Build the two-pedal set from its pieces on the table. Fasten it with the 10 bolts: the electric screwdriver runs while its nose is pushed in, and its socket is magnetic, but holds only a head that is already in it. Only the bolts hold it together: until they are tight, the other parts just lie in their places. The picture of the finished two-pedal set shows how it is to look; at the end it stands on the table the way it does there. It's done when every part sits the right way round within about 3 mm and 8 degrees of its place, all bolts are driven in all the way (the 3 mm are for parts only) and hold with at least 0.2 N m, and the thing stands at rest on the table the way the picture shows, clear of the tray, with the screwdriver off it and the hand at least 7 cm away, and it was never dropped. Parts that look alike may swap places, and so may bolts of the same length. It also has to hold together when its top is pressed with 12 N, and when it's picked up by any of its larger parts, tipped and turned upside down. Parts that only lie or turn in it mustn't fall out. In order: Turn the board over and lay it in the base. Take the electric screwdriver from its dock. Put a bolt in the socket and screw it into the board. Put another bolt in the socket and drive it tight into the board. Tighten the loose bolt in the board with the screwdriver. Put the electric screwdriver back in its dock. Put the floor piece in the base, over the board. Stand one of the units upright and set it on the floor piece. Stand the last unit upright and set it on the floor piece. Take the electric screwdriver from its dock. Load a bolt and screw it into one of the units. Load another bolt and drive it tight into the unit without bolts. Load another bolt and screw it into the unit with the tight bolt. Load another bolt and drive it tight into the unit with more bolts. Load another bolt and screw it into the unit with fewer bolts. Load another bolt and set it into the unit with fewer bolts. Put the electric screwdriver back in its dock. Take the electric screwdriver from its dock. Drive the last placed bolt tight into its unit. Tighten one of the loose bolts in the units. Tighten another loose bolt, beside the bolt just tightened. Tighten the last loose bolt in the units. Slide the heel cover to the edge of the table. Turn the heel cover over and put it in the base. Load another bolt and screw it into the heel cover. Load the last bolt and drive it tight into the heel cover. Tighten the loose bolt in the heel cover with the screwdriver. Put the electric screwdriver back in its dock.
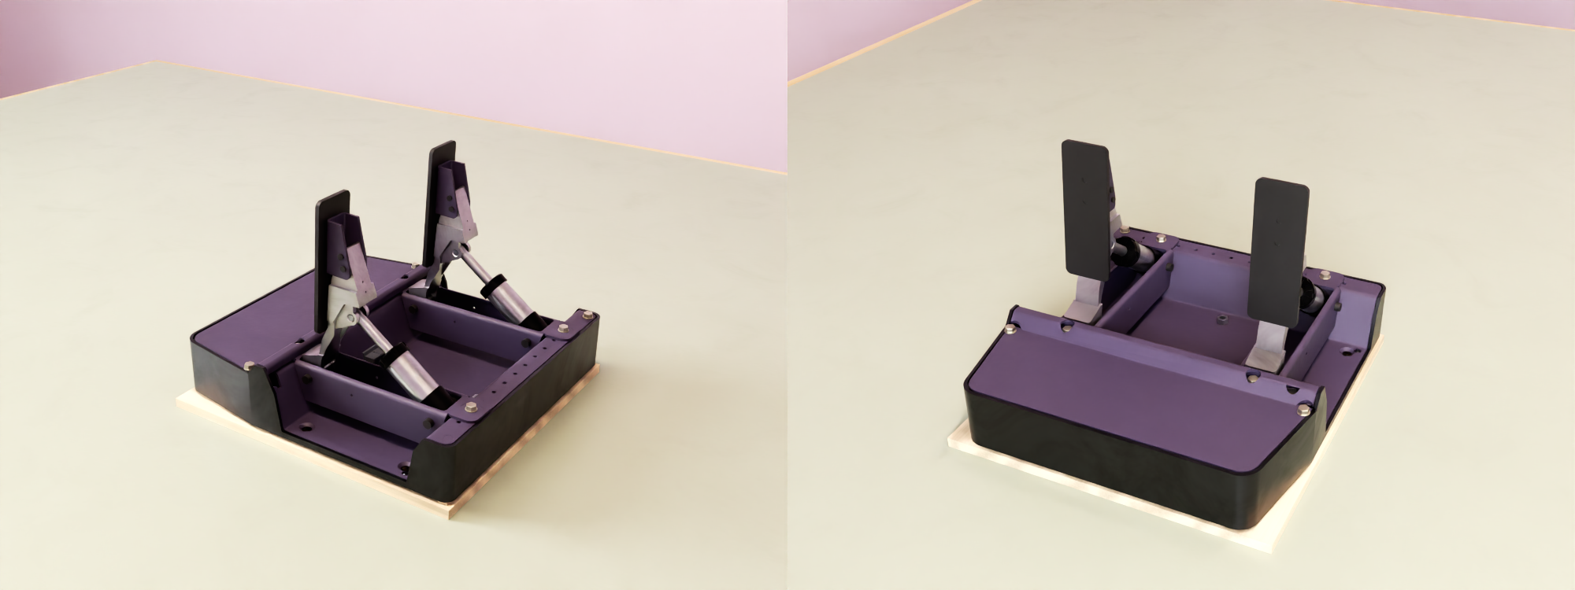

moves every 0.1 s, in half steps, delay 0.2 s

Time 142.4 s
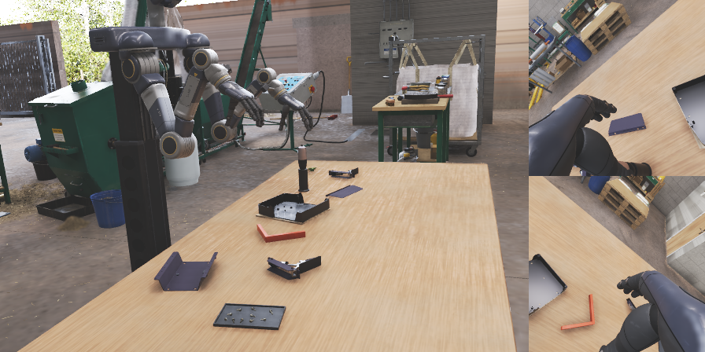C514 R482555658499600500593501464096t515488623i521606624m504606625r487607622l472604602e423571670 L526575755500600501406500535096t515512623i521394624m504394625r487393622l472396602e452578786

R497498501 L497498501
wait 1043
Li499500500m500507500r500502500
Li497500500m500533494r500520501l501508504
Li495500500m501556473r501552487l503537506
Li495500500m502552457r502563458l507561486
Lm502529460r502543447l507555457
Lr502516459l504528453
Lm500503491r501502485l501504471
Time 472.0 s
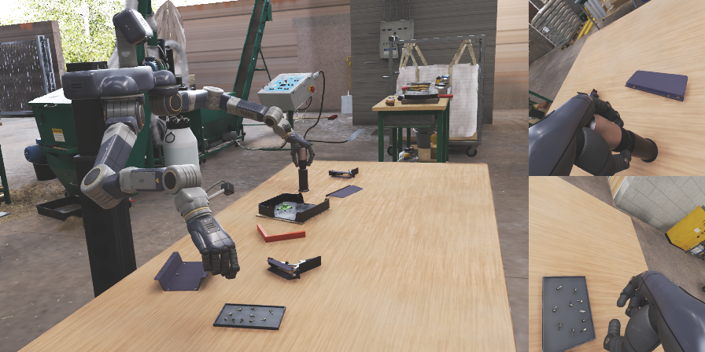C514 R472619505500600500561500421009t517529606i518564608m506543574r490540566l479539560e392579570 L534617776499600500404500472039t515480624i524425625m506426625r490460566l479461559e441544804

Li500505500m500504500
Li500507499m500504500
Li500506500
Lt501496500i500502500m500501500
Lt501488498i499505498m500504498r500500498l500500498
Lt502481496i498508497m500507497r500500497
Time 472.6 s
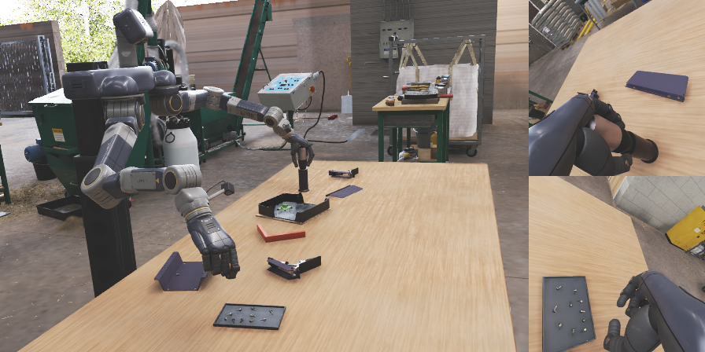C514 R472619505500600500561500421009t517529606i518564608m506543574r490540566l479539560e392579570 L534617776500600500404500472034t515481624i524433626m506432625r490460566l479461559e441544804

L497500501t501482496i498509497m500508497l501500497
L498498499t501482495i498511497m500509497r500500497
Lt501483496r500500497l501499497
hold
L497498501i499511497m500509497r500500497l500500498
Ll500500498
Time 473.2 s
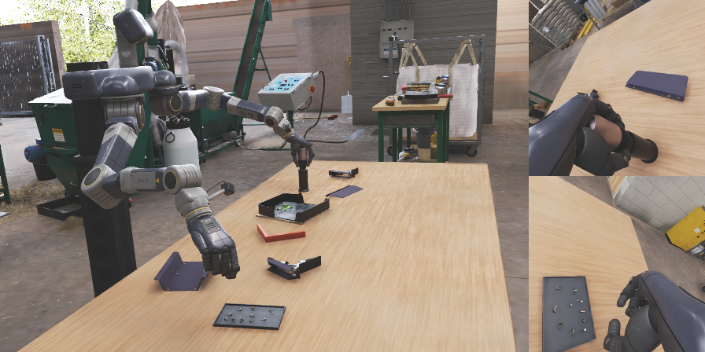C514 R472619505500600500561500421009t517529606i518564608m506543574r490540566l479539560e392579570 L534617776499600500404499472027t515475624i523433625m506432624r490460562l479461556e441544804

Lr500500497l500500498
Ll500499498
Lr500499497
Ll500499499
Ll500499499
Lr500499499
hold
Lr499499499
Lr499499499
hold
Lr500499499
hold
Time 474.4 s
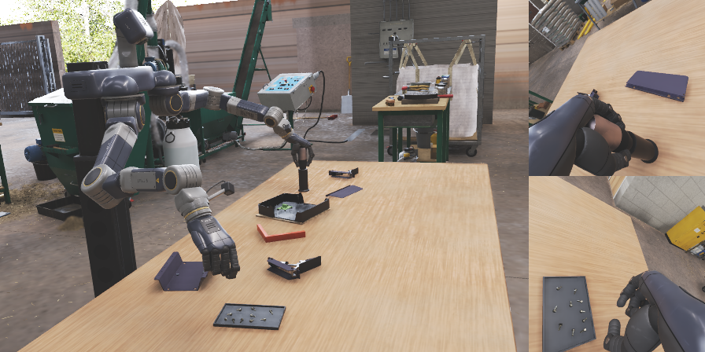C514 R472619505500600500561500421009t517529606i518564608m506543574r490540566l479539560e391579570 L534617776500600500404500472027t515475624i524434625m506433625r490457556l478458551e441544804

hold
hold
hold
hold
hold
hold
hold
hold
hold
Lt502482495
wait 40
Lm499509497
hold
hold
hold
hold
hold
hold
hold
hold
hold
hold
hold
hold
hold
hold
hold
hold
hold
hold
hold
Lt501482495
hold
hold
Li499510498
hold
hold
hold
Li498510497
hold
hold
hold
hold
hold
hold
hold
hold
hold
hold
hold
hold
hold
hold
hold
hold
hold
hold
hold
hold
hold
hold
hold
hold
hold
hold
hold
hold
hold
hold
hold
hold
hold
hold
hold
hold
hold
hold
Lm501508498
hold
hold
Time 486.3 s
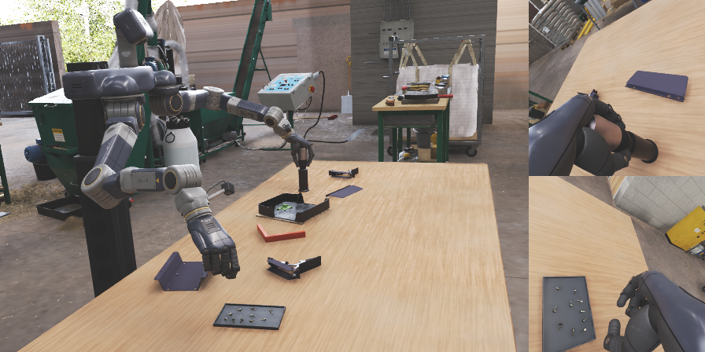C514 R472619505500600500561500421009t517529606i518564608m506543574r490540566l479539560e391579570 L534617776500600500404500472027t515475624i524434626m506433625r490457556l478458551e441544804

hold
Lm499509497
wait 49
Rt500501500i500499500 L497492501
R500502500501500498500t501504499i501496499m500500498r500501498l500500498 L496476501
R502506501t501507498i501494498m500500497r500500497l500500497 L496456499e499474502
R504510499503498497500t501510496i502491496m500500497 L498438499
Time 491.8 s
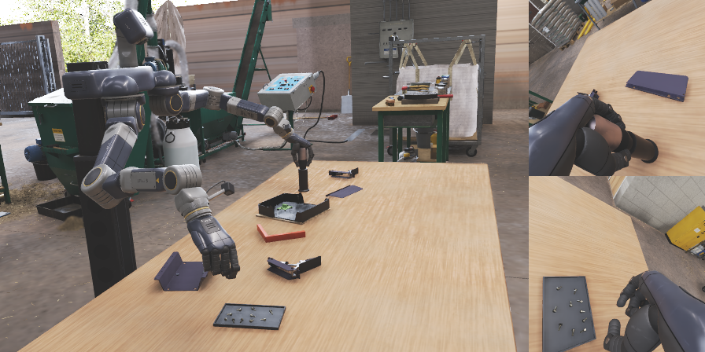C514 R473619505500600500561500421009t517530606i518564608m506543574r490540566l479539560e392579570 L534616776499600500404499472027t515475624i524434626m506433625r490457556l478458551e440544804

R505512498m500500497r500500497l501501497 L498428499
R507512498501500496500t500507497i501494497m500500497r500500497 L499424502e498460499
R508514501501498496500t500505499i500496499m500500497r500500497l501501498 L501424503
R506514500503498497500i500497500m500500497r500500497l500500498 L500426500
R507516498503500497500t499493504i499505504m500500503r500499503l500499502 L496436480500504500500e505466493
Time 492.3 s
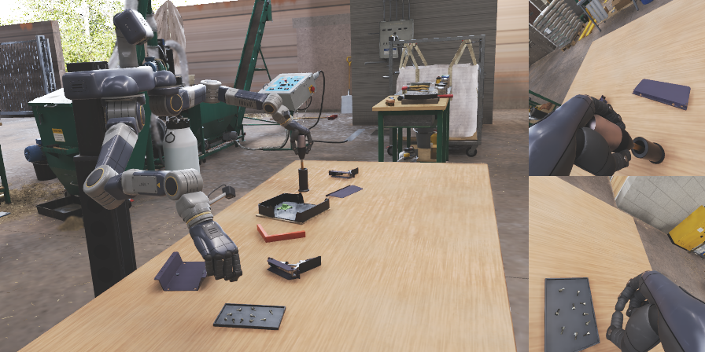C514 R475622505503600502562500421000t518541602i520554604m506543569r490540561l479540555e393580571 L534599776500600500404500472027t515475624i524434625m506433625r490457556l478458551e439534805

R507518498503500497500 L492452449500510500500
R507518498501498496500i499505503r500500504 L488466424500514500500
R505514498501498496500m500500502l500500502 L484472416500516500500
R504512499504498495500m500500502r500501502l500500502 L483474414500516500500e527504484
R506512500m500500502 L485472402500518500500
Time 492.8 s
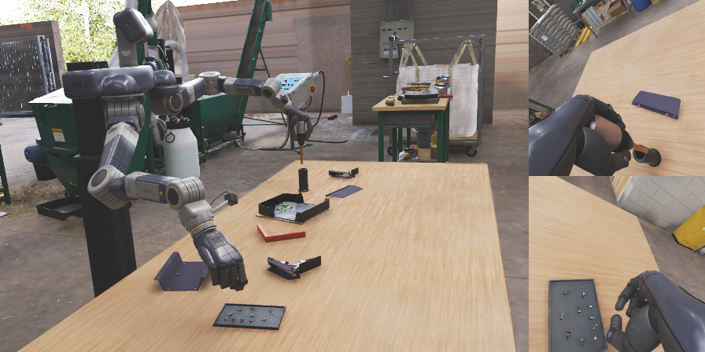C514 R477627505505600505563500422001t517535606i518559608m506543571r491539564l479539557e396581571 L533586764500600500402500480027t515475624i524434625m506433625r490457556l478458551e441528802

R506514500501498496500m500500502l500500502 L487472398500518500500
R507514498501498496500l500500501 L488470401500518500500e543502468
R505514498503500497500 L486470406500518500500e543514468
R507512498503500497500 L485470408500518500500
R508512501501498496500 L486472406498518499500
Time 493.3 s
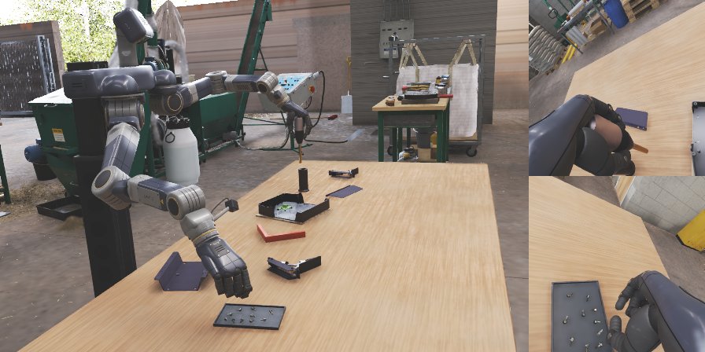C514 R479631504508599507564500423002t517534606i518559608m506543574r491540566l479539560e398581572 L530580740500600501400500495027t515475624i524434625m506433625r490457556l478458551e449528797

R508514501501498496500 L489470403498518499500e543486449
R506516500503498497500 L488470401500518500500
R504512499503500497500 L487470402500518500500e541484442
R504510501501500496500 L487472409500518500500
R504512501501498496500 L489474416498518499500e532488443
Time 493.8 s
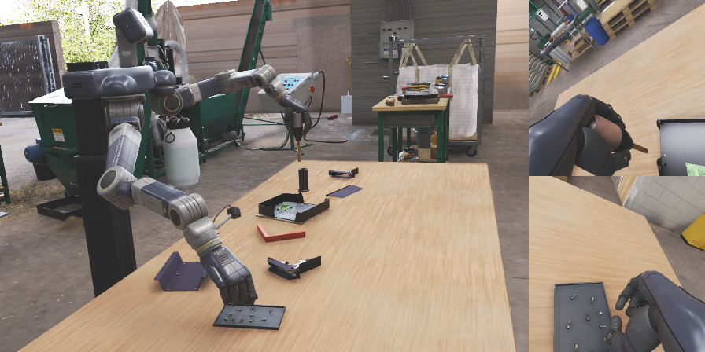C514 R482636504511599511565501424002t517534606i518559608m507543574r491540566l479539560e402581572 L527572711500600501401500513027t515475624i524434625m506433625r490457556l478458551e463526782

R506512502503498497500 L491478427498514499500m500509496
R506506502 L492480442500510500500
R504502501501500498500 L492486461500508500500
R499500502 L494492485m500509497
hold
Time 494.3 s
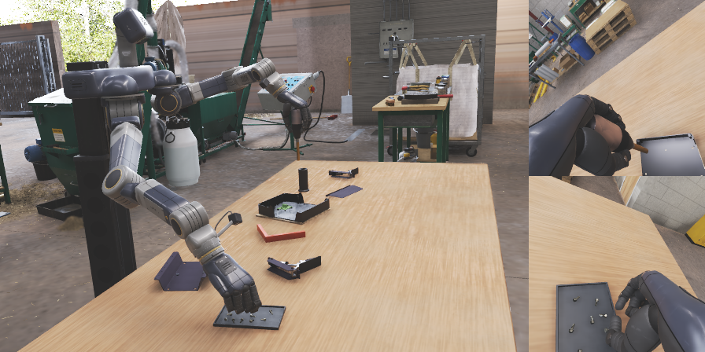C514 R484639504513598513566501425002t517534606i518559608m507543574r491540566l479539560e405581572 L525566690500600501404499526027t515475624i524434625m506433625r490457556l478458551e470524770

R497496503
hold
hold
hold
hold
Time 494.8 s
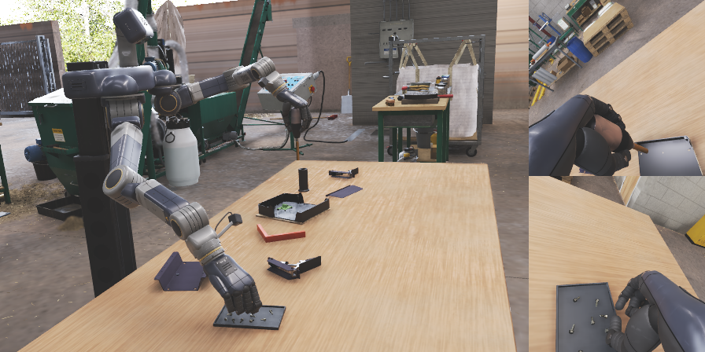C514 R484639504514598513566501425002t517534606i518559608m507543574r491540566l479539560e405581573 L525566689500600501404500527027t515475624i524434625m506433625r490457556l478458551e470524770

hold
hold
hold
hold
hold
L497496501
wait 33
Lm500509496
hold
hold
hold
hold
hold
hold
hold
hold
hold
hold
hold
hold
hold
hold
hold
hold
hold
hold
hold
hold
hold
hold
hold
R501502504
R502508505
R506516508
R507520511500498500500
R506520513
